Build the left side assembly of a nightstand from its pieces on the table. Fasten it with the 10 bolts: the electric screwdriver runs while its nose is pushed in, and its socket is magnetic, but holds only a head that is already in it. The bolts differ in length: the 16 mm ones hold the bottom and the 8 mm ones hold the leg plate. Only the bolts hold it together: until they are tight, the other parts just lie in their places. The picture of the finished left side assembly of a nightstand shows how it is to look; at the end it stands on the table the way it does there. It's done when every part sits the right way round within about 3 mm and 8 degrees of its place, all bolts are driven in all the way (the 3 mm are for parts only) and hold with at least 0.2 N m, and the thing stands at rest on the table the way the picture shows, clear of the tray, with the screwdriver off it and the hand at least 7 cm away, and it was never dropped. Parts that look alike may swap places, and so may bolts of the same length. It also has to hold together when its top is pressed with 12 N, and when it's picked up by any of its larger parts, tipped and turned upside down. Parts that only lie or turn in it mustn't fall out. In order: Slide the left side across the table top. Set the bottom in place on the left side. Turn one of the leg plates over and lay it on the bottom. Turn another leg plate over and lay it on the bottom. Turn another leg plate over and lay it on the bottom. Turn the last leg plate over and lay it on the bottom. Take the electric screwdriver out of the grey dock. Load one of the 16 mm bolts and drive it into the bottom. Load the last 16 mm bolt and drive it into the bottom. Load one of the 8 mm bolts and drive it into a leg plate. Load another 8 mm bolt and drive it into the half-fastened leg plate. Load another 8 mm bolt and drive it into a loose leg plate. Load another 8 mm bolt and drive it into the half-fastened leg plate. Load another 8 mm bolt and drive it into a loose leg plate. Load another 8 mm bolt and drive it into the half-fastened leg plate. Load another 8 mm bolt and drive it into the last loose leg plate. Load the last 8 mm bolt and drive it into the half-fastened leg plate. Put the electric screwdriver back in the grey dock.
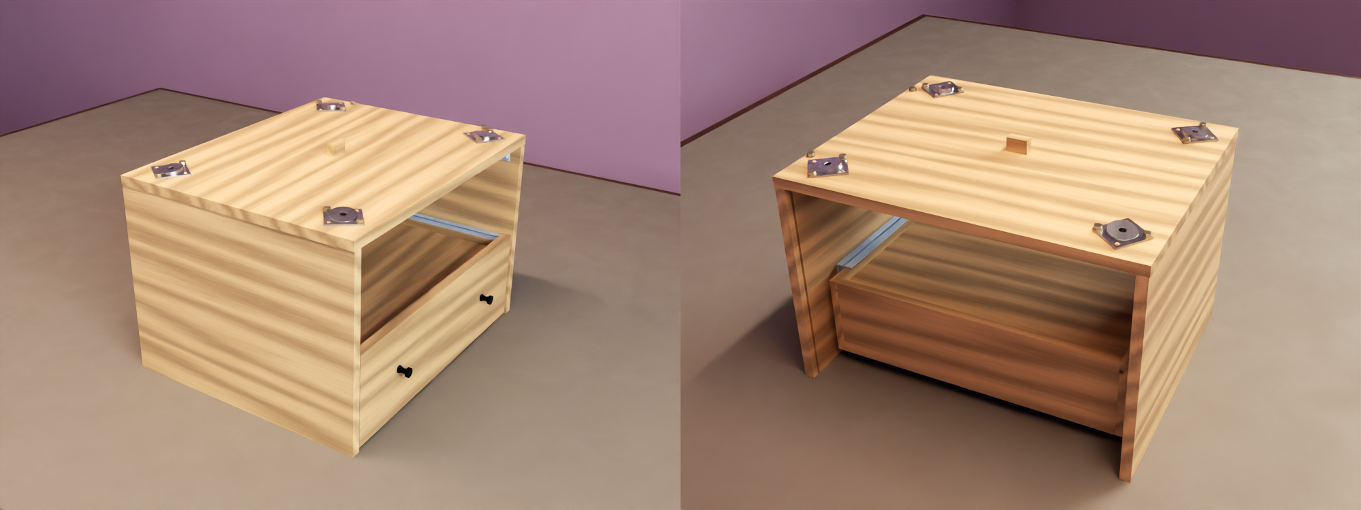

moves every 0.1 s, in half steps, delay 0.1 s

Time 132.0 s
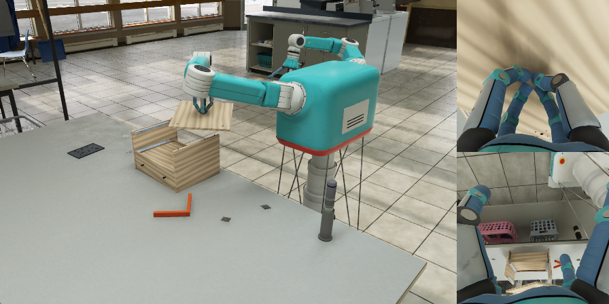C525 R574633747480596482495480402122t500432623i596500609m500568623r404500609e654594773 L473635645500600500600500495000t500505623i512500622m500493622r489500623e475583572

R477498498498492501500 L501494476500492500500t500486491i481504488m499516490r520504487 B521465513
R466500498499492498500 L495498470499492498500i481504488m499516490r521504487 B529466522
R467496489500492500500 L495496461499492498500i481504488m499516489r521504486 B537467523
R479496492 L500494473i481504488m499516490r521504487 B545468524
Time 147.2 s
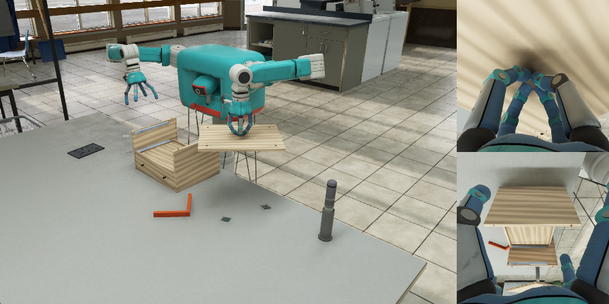C525 R401634681520596481598480502122t500432623i596500609m500568623r404500609e357595754 L510635587500600500497500600000t500505623i512500622m500492622r490500622e577581616

Li481504488m499516490r522504485
Li481504488m499516489r522504485
Li481504488m499516490r521504486
Li481504488m499516490r521504486
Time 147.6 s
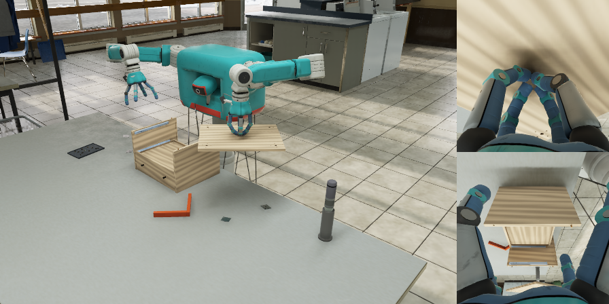C525 R401634681520596481598480502122t500432623i596500609m500568623r404500609e357595754 L510635587500600500497500600000t500505623i512500622m500492622r490500622e577581616

Li481504488m499516490r522504486
Li481504488m499516490r522504485
Li481504488m499516490r522504486
Li481504488m499516490r521504486
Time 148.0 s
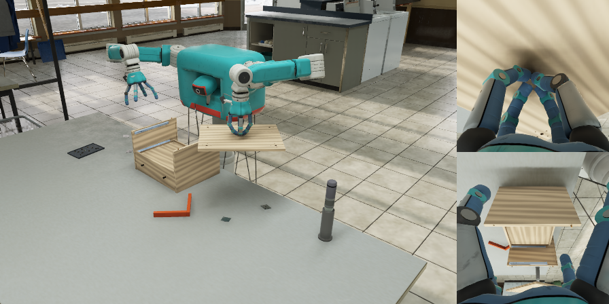C525 R401634681520596481598480502122t500432623i596500609m500568623r404500609e357595754 L510635587500600500497500600000t500505623i512500622m500492622r490500622e577581616

Li481504488m499516490r521504486
Li481504488m499516490r522504485
Li481504488m499516490r522504485
Li481504488m499516490r521504486
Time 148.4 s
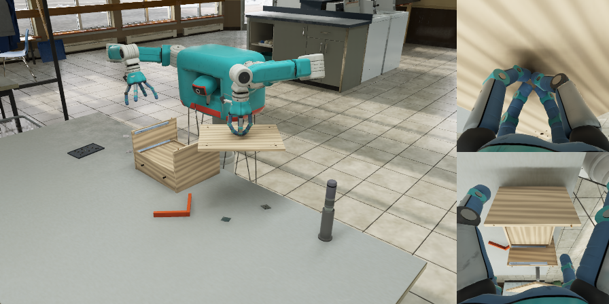C525 R401634681520596481598480502122t500432623i596500609m500568623r404500609e357595754 L510635587500600500497500600000t500505623i512500622m500492622r490500622e577581616

Li481504488m499516490r521504486
Li481504488m499516490r522504486
Li481504488m499516490r522504485
Li481504488m499516490r522504485
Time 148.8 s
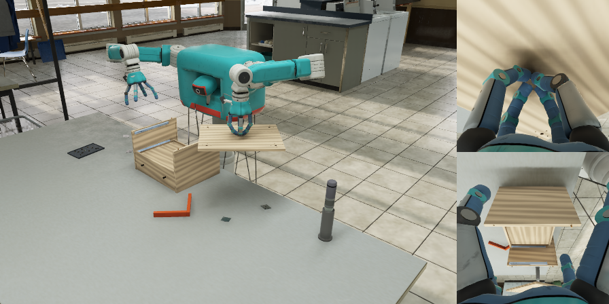C525 R401634681520596481598480502122t500432623i596500609m500568623r404500609e357595754 L510635587500600500497500600000t500505623i512500622m500492622r489500622e577581616

Li481504488m499516490r521504486
Li481504488m499516490r521504486
Li481504488m499516490r522504485
Li481504488m499516490r522504485
Li481504488m499516490r522504486
Li481504488m499516490r521504486
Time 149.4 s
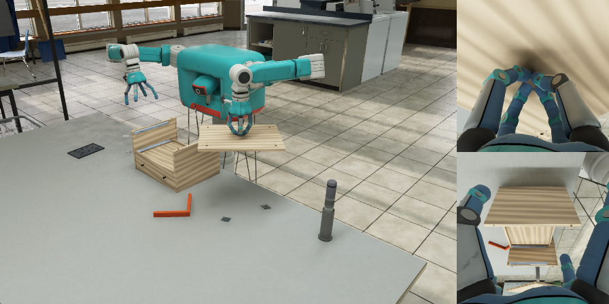C525 R401634681520596481598480502122t500432623i596500609m500568623r404500609e357595754 L510635587500600500497500600000t500505623i512500622m500492622r490500622e577581616

Li481504488m499517490r521504486
Li481504488m499517489r522504485
Li481504488m499517489r522504485
Li481504488m499517489r522504485
Li481504488m499517489r521504485
Li481504488m499517489r521504485
Li481504488m499517489r521504486
Li481504488m499517489r521504486
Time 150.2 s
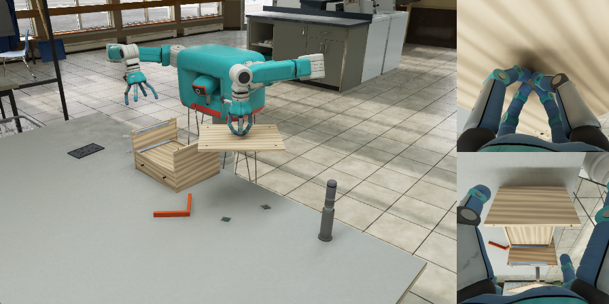C525 R401634681520596481598480502122t500432623i596500609m500568623r404500609e357595754 L510635587500600500497500600000t500505623i512500622m500492622r490500622e577581616

R500496503 L500494503i481504488m499517489r521504486
R498496504 L493492508500502500500i481504488m499517489r521504486
R496496508t500497500m500503500 L485488514500506500500i481504488m499517489r521504486
R491496514 L472484523500512500500i481504488m499517489r521504486
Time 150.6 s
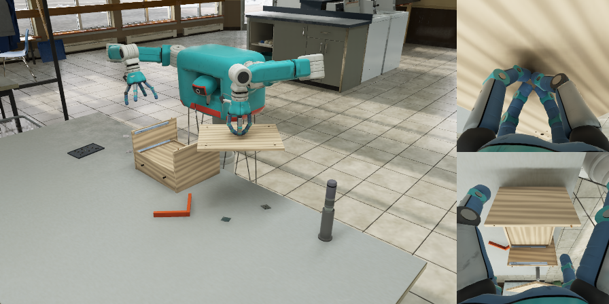C525 R400634681520596481598480502123t500432623i596500609m500568623r404500609e357595755 L509635588500600500498500600000t500505623i512500622m500492622r490500622e576581616

R488496517500502500500t500496500m500504500 L460482533500516500500i481504488m499517489r521504486
R488496517m500502500 L448484541500518500500i481504488m499517489r521504486
R489496516 L442490546500520500500i481505488m499517489r521504486
R491494512498500501500 L440494547498522501500i481505488m499517489r521504486
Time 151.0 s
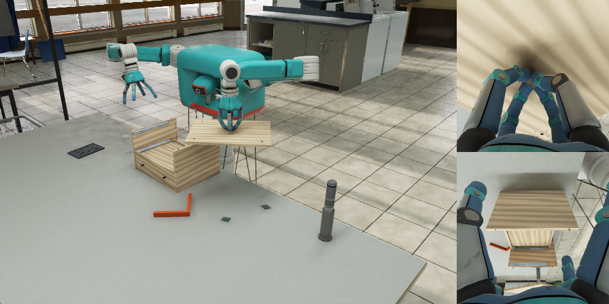C525 R398634684520596481598480502126t500428623i596500609m500573623r404500609e356595758 L501633594500600500509500600000t500505623i512500622m500492622r490500622e571582612

R494494509 L440496550498522501500i481505488m499517489r521504486
L442496549500522500500i481505488m499517489r521504486
L440498550501522502500i481505488m499517489r521504486
L439500548501522502500i481505488m499517489r521504486e436504478
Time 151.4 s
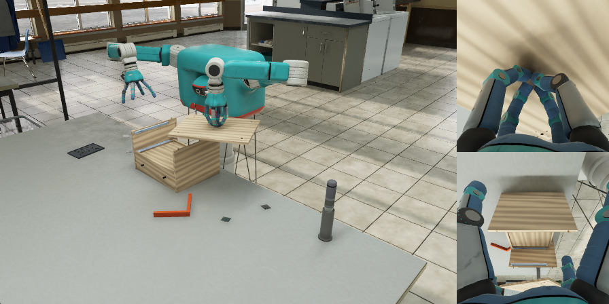C525 R396633686519596480598481502126t500427623i596500609m500573623r404500609e356595761 L486633606500600500527500596000t500505623i512500622m500492622r490500622e560585606

L439500548500522500500i481505488m499517489r521504486
L439500548500522500500i481505488m499517489r521504486
L439504548500522500500i481505488m499517489r521504486
L440506547500520500500i481505488m499517489r521504486
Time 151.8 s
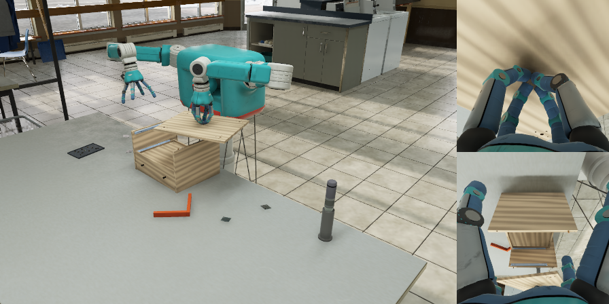C525 R396634686519596480598481502126t500427623i596500609m500573623r404500609e356595761 L472635616500600500543500590000t500505623i512500622m500492622r490500622e545586601

L442504549501520502500i481505488m499517489r521504486
L440504550501522502500i481505488m499517489r521504486e426504498
R501496502 L440508547498522501500i481505488m499517489r521504486
L440512547498522501500i481505488m499517489r521504486
